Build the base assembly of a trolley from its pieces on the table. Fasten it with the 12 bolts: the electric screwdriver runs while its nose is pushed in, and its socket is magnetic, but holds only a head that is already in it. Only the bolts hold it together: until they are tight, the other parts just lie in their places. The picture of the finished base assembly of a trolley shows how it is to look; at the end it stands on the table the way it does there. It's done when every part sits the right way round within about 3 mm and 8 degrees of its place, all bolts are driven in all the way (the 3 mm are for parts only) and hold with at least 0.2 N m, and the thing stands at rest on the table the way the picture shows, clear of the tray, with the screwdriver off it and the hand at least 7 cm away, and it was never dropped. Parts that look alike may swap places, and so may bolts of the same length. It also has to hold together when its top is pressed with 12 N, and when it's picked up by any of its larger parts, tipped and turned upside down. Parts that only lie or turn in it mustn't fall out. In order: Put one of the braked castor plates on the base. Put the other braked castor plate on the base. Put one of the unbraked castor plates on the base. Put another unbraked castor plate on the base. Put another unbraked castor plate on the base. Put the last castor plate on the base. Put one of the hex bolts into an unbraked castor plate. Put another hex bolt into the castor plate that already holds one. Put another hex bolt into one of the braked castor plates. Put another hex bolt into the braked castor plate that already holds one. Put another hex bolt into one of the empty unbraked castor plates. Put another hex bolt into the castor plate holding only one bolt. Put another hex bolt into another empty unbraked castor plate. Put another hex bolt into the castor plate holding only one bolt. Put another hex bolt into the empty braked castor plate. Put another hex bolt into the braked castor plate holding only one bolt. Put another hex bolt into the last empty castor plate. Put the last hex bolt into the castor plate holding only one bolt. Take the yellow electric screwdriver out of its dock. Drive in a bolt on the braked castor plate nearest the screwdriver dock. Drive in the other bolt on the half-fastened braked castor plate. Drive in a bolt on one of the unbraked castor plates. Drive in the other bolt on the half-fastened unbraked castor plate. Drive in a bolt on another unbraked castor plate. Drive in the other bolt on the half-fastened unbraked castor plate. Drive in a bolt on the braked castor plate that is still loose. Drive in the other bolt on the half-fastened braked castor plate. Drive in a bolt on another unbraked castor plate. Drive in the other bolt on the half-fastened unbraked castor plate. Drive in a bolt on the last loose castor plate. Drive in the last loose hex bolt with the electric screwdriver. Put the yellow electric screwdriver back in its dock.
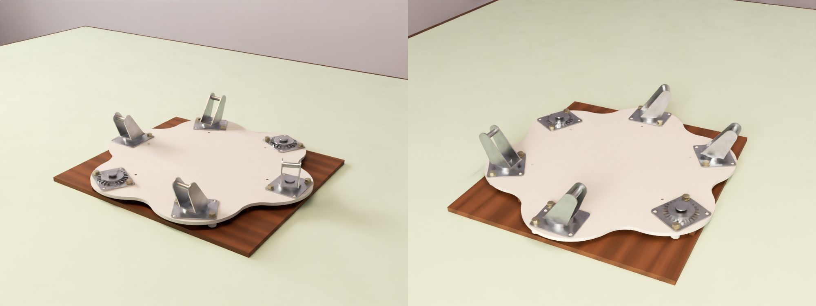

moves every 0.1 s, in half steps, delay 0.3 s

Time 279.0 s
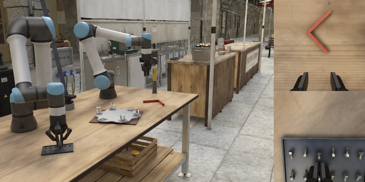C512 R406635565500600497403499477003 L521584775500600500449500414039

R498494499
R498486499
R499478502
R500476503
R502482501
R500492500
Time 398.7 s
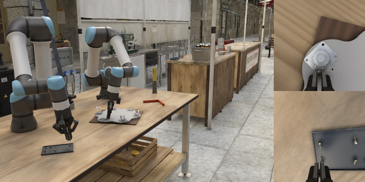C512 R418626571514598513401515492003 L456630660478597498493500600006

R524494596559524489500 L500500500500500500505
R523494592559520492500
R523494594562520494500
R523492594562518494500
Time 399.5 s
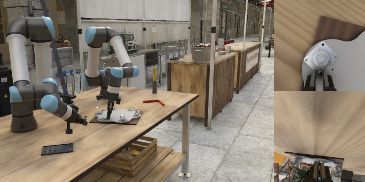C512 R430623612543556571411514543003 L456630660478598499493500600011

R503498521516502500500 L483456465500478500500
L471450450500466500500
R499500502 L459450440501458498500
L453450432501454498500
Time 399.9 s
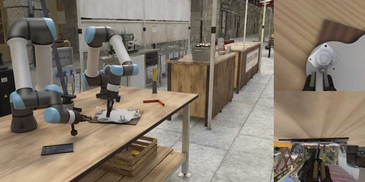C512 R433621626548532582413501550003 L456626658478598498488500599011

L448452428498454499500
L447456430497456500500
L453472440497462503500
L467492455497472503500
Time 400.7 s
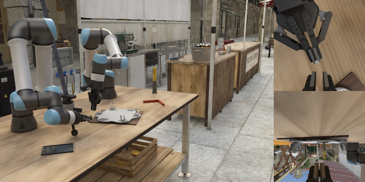C512 R433621627548530583413500550003 L437608633483598486435500576011

hold
hold
hold
hold
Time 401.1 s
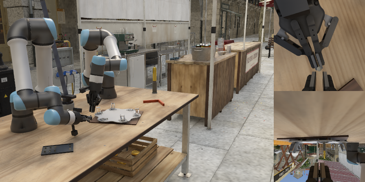C512 R433621627548530583414500550003 L436610631483598485433500574011

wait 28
L500502500
L498504499
L498508499
L498514499
L499518502
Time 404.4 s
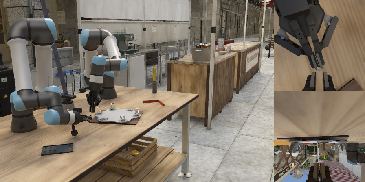C512 R433621627548530583414500550003 L436610631483598485433500574011

L499514502
L500508500
L500508500
L500506500
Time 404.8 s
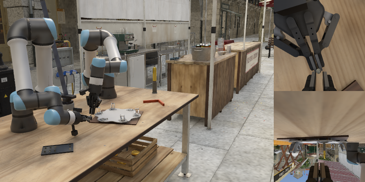C512 R433621627548530583414500550003 L436614631483598485433500574011

hold
hold
hold
hold
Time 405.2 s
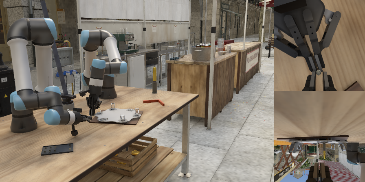C512 R433621627548530583414500550003 L436615631483598485433500574011

hold
hold
hold
hold
L501502498
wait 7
L500500500500498500489
hold
L500500500500500500500
hold
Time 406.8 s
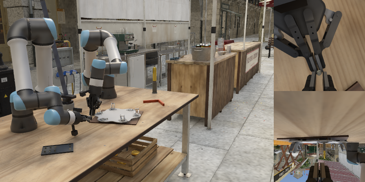C512 R433621627548530583414500550003 L436615631483598485433500574011

hold
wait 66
R500500500500500500514
R500500500500500500506
hold
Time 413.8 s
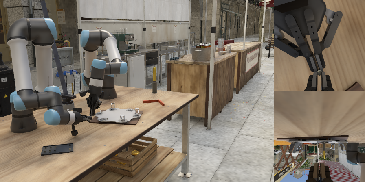C512 R433621627548530583413500550003 L436615631483597485433500574006

hold
hold
R498498496 L500498500
R495496488 L501496498
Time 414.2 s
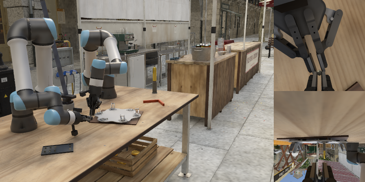C512 R433621627548530583413500550013 L436615631483598485433500574006

R488494474496500499500 L502492501500496500500
R482494459487498500500 L501488506503490500500
R478496442475496502500 L501488514504474498500
R474500429462494502500 L502494525507456498500
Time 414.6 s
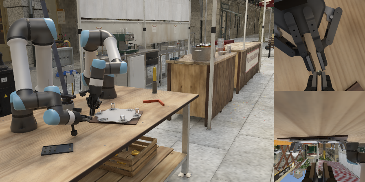C512 R433621626548530583414500550012 L436615631483597485433500574006

R471506419451490503500 L502504533510436498500
R469512412444486505497 L502514538513422497500
R467512408441484505500 L503518544511416496500
R467510405440482507500 L503518544507414495500
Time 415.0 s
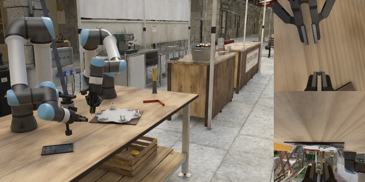C512 R427620614546544577412508547012 L437613634487598485419498559006

R464512402439480511500 L501514543505412494500
R460514404442478514500 L502516541504412495500
R459512406443476515500 L505516541501412493500
R457510405443476518500 L505518541498412493500
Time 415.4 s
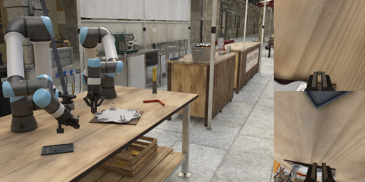C512 R420622594536575556407522530008 L437616643498599487400498500006

R459508406444476521500 L503518544495412493500
R462506408446476521500 L503518544494416492500
R470510423456478518500 L502520535494430492500
R480516439466482516500 L502522525494446492500
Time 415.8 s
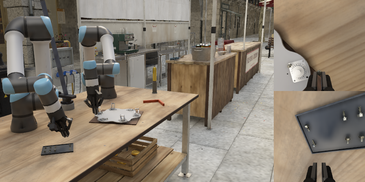C512 R410625573519595525402518505008 L439620652510599491422502437006

R488518464477490512500 L502518517497466495500
R494516485 L501514508498484499500
R497510495495498503500 L500508503500494500500
R500504497
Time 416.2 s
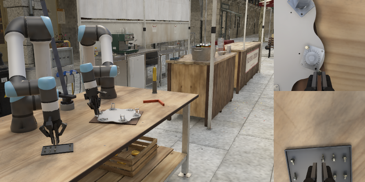C512 R403627556504600497401504485008 L439624660520598493465501406006

hold
L500500500
hold
hold
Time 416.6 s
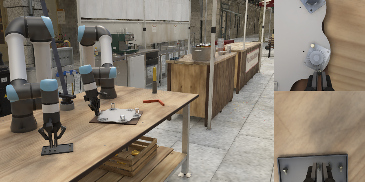C512 R402629554501600491401500483008 L439626661521598494473500404006

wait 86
R500502500 L500502500497500500500
R500506500500498500500 L500504500494500501500
R502512501500496500500 L499508502494500501500
R503516503500496500500 L499510502494500501500
R502516501500496500500 L499510502
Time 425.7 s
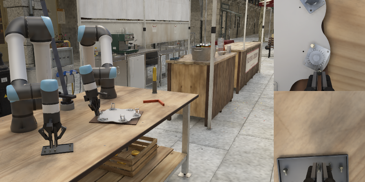C512 R403630554501600491401500483008 L439626661521598493472499404006

R500516500 L500508500
R500514500500498500500 L500506500
R499510502 L500504500
R499504504 L500504500
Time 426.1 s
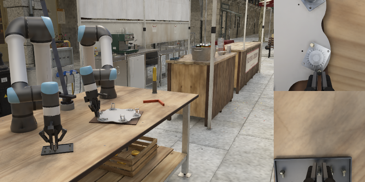C512 R403633554501600491402499480008 L439628662521597490472496404006

R499502507
L500506500
hold
R501502498
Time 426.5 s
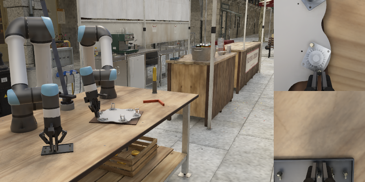C512 R403635555501600492402499479008 L439629661521597490472496404006

hold
R501502498
hold
hold
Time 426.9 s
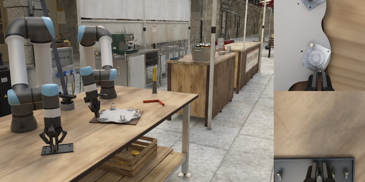C512 R403635555501600492402499480008 L439629661521597490473496404006

hold
hold
hold
hold
hold
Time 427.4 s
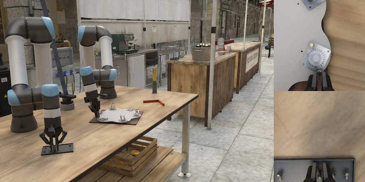C512 R403635555501600491402499480008 L439629661521597490472496404006

R500500500500500500492
hold
hold
hold
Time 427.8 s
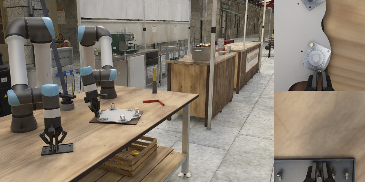C512 R403635555501600491402499480008 L439629661521597490472496404006

hold
hold
hold
R499494502
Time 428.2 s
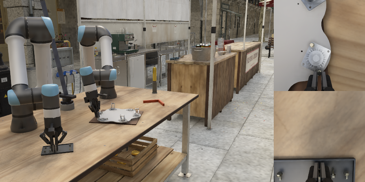C512 R403635555501600491402499480003 L439629661521597490472496404006

R499488502
R498480499
R500478497
R501480498
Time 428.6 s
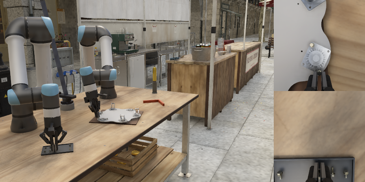C512 R403634555501600491402499479003 L439629661521597490472496404006

R501486498
hold
hold
hold
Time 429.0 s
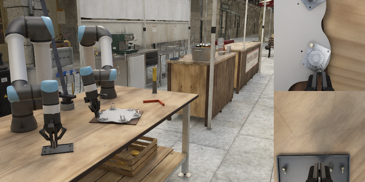C512 R403630555501600491402500480003 L439629661521597490472496404006

hold
hold
hold
hold
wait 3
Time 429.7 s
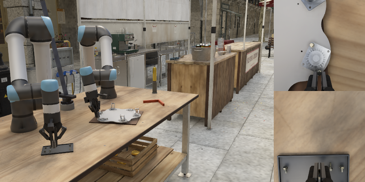C512 R403630555501600491402499480003 L439629661521597490472496404006

hold
hold
hold
hold
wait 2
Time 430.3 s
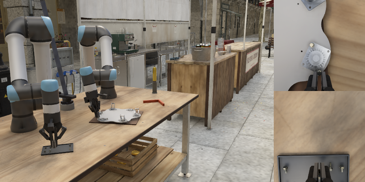C512 R403630555501600491402499480003 L439629661521597490472496404006

hold
hold
hold
hold
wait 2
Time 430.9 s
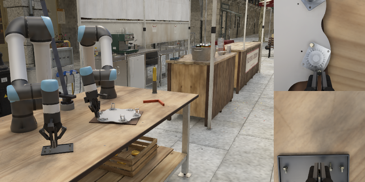C512 R403630555501600491402499480003 L439629661521597490472496404006

hold
hold
hold
hold
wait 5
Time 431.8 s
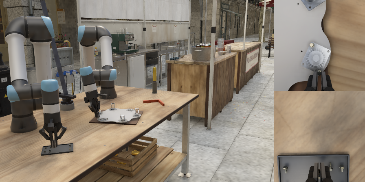C512 R403630555501600491402499480003 L439629661521597490472496404006

hold
hold
hold
hold
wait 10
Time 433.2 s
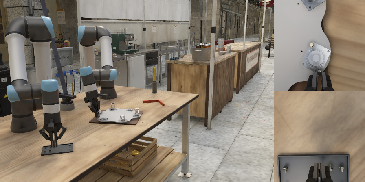C512 R403630555501600491402499480003 L439629661521597490472496404006

hold
hold
hold
hold
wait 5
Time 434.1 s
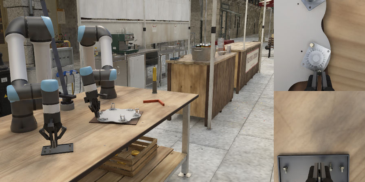C512 R403630555501600491402499480003 L439629661521597490472496404006

hold
hold
hold
hold
